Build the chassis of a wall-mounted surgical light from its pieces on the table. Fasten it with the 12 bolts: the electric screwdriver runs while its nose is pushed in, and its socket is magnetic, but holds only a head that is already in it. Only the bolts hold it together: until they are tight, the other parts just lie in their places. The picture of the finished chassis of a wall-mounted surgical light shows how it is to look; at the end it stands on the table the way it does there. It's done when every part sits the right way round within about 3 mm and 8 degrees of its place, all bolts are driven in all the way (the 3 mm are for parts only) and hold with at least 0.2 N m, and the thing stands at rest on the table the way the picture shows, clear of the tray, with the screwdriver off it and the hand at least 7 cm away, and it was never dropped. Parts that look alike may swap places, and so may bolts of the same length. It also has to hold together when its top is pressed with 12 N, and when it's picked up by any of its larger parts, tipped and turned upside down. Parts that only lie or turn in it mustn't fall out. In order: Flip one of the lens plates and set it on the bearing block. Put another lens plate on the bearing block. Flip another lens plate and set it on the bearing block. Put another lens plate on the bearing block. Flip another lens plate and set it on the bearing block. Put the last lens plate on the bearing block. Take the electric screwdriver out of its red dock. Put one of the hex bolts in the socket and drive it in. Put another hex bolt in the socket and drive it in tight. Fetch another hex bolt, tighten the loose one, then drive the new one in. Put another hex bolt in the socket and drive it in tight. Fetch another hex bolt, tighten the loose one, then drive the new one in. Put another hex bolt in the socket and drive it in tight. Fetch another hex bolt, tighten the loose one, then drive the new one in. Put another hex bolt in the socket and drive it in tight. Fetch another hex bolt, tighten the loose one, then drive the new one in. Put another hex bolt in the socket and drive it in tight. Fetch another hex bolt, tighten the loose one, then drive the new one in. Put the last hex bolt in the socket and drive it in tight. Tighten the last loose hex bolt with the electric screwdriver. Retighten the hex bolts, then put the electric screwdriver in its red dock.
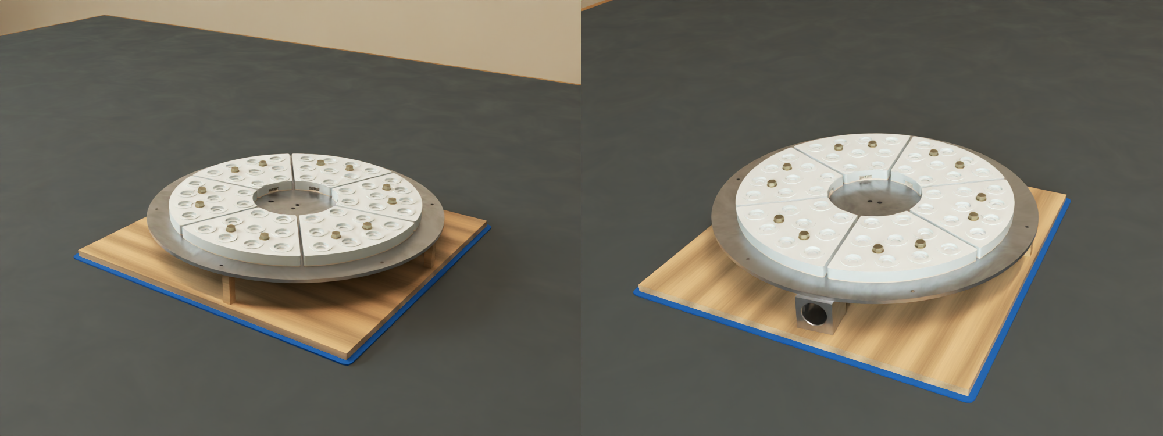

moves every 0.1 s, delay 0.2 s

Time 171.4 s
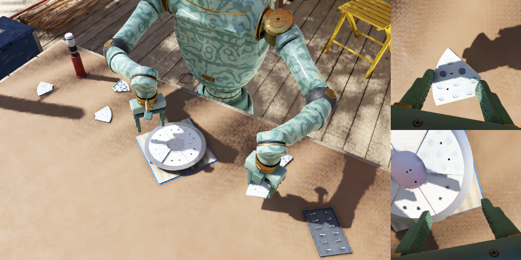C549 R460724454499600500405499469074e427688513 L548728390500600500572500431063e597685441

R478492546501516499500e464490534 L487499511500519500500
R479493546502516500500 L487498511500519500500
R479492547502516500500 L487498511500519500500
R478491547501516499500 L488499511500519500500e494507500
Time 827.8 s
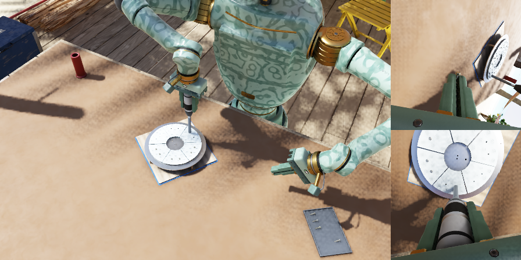C549 R494703453501600500414501551033e447634508 L560725403428563529444422528002e660670423

L489496510488509512500
L489495509488509512500
L489495510488509512500
L489495510488509513500
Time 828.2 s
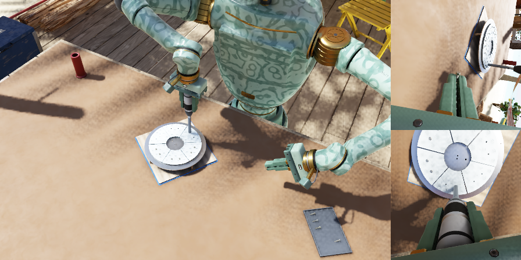C549 R494703453501600500414501551033e447634508 L555723407422555531464421549002e660672423

L489495510488509513500
L490495510488509512500
L490495510488508512500
L490495510487508513500e497506498
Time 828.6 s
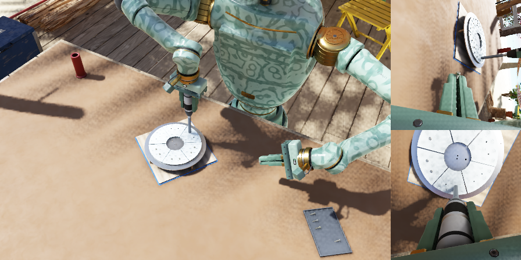C549 R494703453501600499414501551033e447635508 L550721411417545533486426565002e659675423

L490496510487507513500
L489496510487506513500
L489495509486505513500
L490494509486505513500
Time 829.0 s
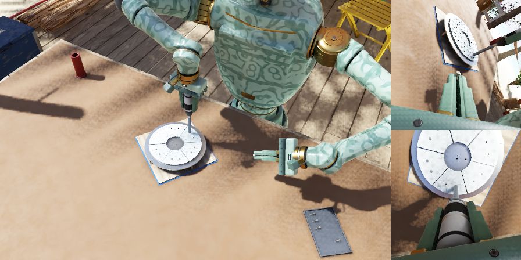C549 R494703453501600500414501551033e447635508 L546719415414536536507438578002e658678423

L490495509486504513500
L490495510486504513500
L490495510486504513500
L490495510486504513500
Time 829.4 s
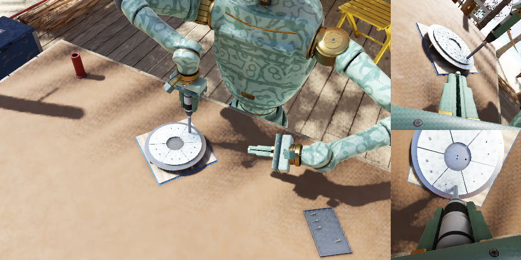C549 R494703453501600499414501551033e447635508 L541717419410526536523458588002e657683423

L490496510486504514500
L491496509487504513500
L491496509488503511500
L493496507490502509500
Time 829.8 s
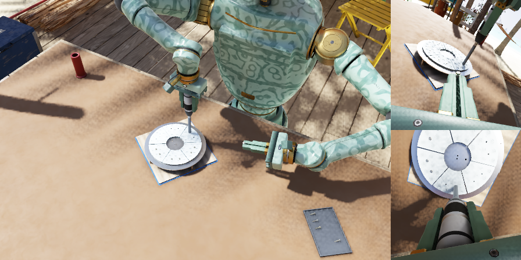C549 R494703453501600499414501551033e447635508 L537715424408516537534482592002e655689424

L496497505494502507500
L498498503497501504500
hold
hold
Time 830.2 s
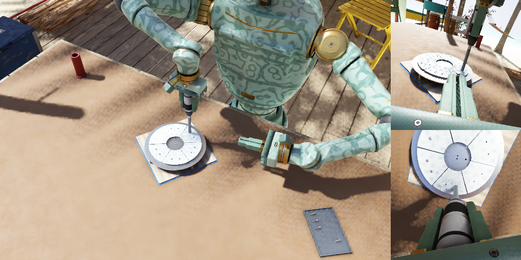C549 R494703453501600499414501551033e447635508 L534713426408508539539500592002e653694425

hold
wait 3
R500498501
R500497500
R500493500
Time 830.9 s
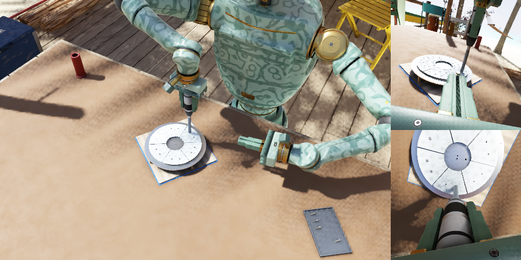C549 R494703453501600499414501551033e447635508 L534713427408507539539501592002e653694425

R500487501
R500483501
R501482500
R503480498
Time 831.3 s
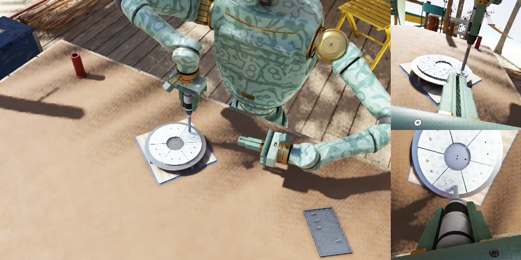C549 R494701453501600500414501551033e448633508 L534713427408507539539501592002e653694425

R506476496
R512472492
R518470487
R525473482
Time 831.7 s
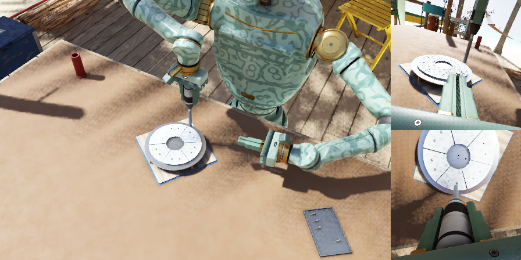C549 R495693452501600500414501551033e450629509 L534713427408507539539501592002e653694425

R531476477
R535480474
R537484472
R535489473 L498499502
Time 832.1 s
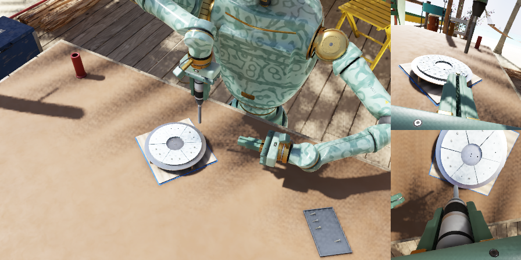C549 R505682445500600500414500551033e460622502 L534713427408507539539501592002e653694425

R532493475 L494499503
R526496479 L488500505
R520499483 L483501507
R513500489 L484501508
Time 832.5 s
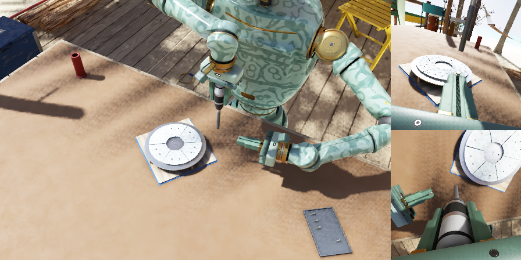C549 R519677433500600501414500551033e475621491 L533713427408507539539501592002e652695425

R508500494e506508492 L488501506
R505500498 L493500503e494498496
R501500499
hold
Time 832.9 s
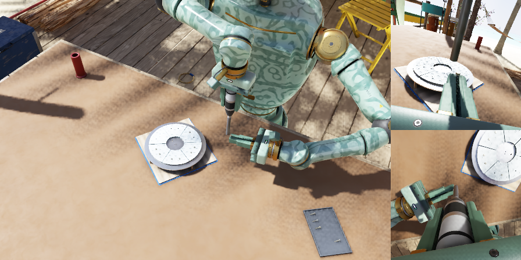C549 R526677428501600500414500551033e482623486 L527714430408507539539501592002e647698423

hold
hold
hold
hold
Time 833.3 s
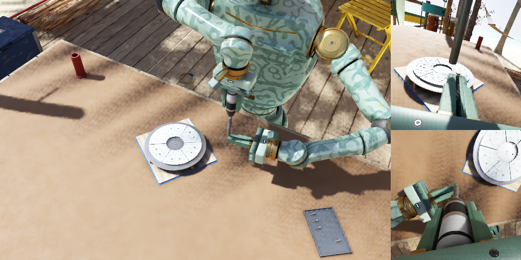C549 R526677427501600500414501551033e482623486 L526714430408507539539501592002e647697422

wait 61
R501499502
R502500504
R503502506
R502505507
R502507506
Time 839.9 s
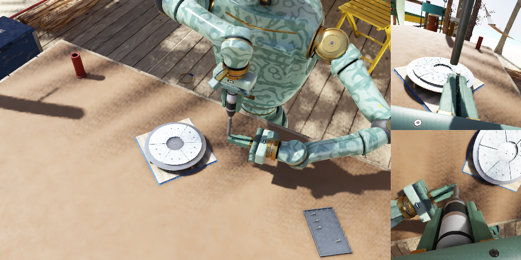C549 R526678428501600500414500551033e482623486 L526714430408507539539501592002e647697422

R501507504 L500499501
R501507502
R500506501
R500505501
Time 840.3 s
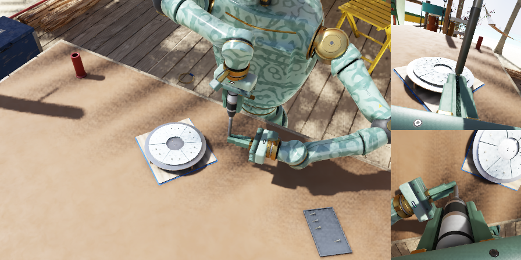C549 R527681430501600500414501551033e480624486 L526714430408508539539501592002e647697422

hold
hold
hold
hold
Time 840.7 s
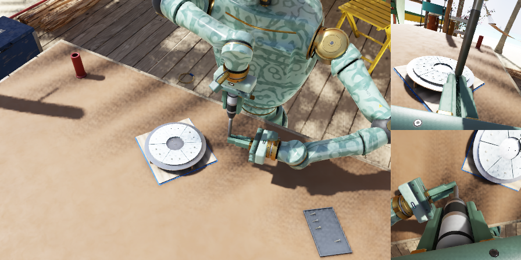C549 R527682430501600500414501551033e480624486 L526714430408508539539501592003e647696422

hold
R500501501
R500499501
R500497501
hold
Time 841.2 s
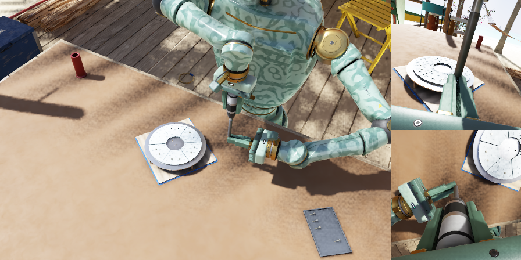C549 R527682430501600500414501551033e480624486 L526714430408508539539501592002e647696422

hold
hold
hold
hold
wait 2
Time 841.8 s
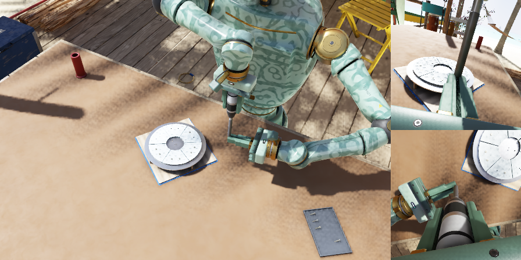C549 R527681430501600500414501551033e480624486 L526714430408508539539501592002e647696422

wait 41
L500499501500500500507
hold
hold
R501499500
hold
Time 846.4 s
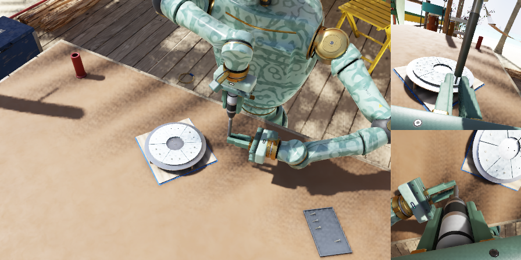C549 R527681430501600500414501551033e480624486 L526714430408508539539501592009e647696422

L503499499
L507499498
L512499496
L517499493501500498500
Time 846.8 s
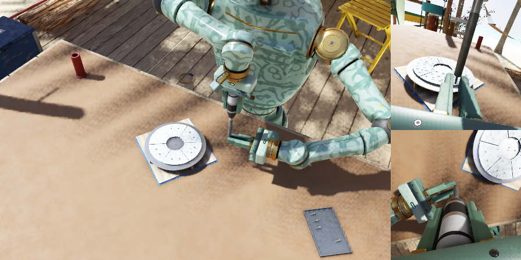C549 R527681430501600500414501551033e480624486 L527714430408508539539501592009e647696422

R497500503 L518499491504499496500
R491502506 L517500490508498493500
R481506512 L514501490511497491500
R471509517 L511502490512497488500
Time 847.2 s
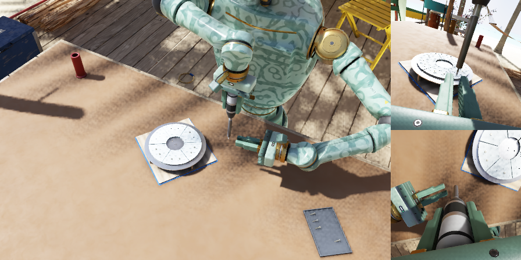C549 R526682430500600500414500551033e480624486 L533714426408510538538495592009e652693424

R463512522 L509504490513496487500
R457514526 L508504490514496487500
R458516526 L509503491514496487500
R462517524 L509503491514496487500
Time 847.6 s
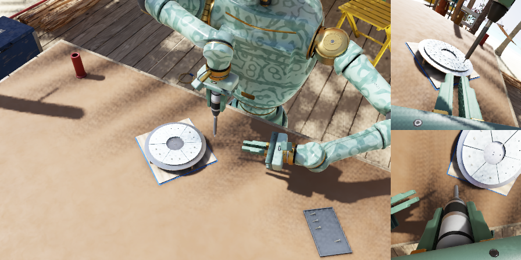C549 R513687438501600499414501551033e468626492 L538715421409519536530473591009e655687423

R472516519 L509503490514496487500
R481515513 L509504490514496487500
R490513506 L510504490514495487500
R497510502 L509503490514495487500
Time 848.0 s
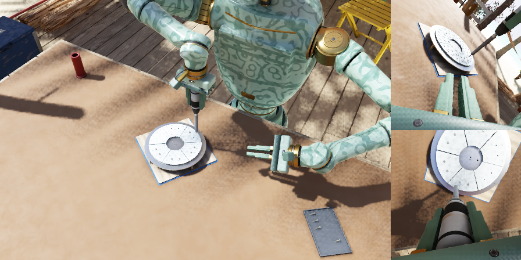C549 R499694447501600500414501551033e454630503 L541717417411529536518450585009e656682422

R500506501 L509503490513494487500
R500504500 L509503490512493487500
R500502500 L509503490512492487500
R501501501 L509503490512491488500
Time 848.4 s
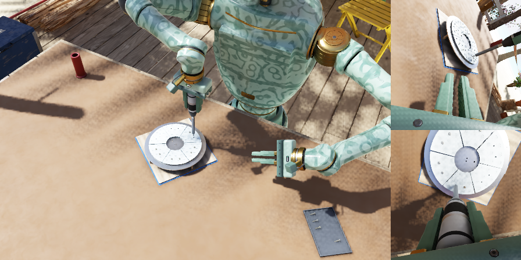C549 R498699448501600500414500551033e451633504 L545719412415539535500433574009e656678421

L509504490512490488500
L510503489512491487500
L509503489512491487500
L509503490512491488500e498490497
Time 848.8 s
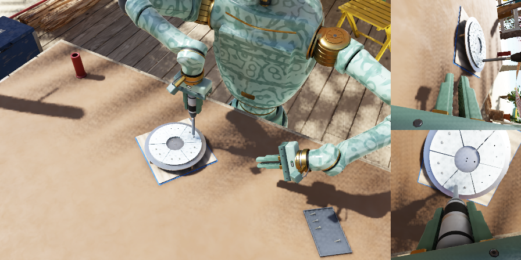C549 R498699448501600500414500551033e451633503 L549721408418548532477423559009e657674421

L509503491512491488500
L510503490512491488500
L509503490512490488500
L509503491511489488500
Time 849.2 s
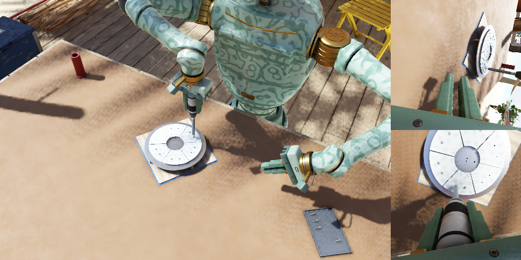C549 R498699448501600500414501551033e451633503 L553723403424557531456420541009e656670420

L509502490510488488500
L510502490509487488500
L510503490509487489500
L510503490509487489500
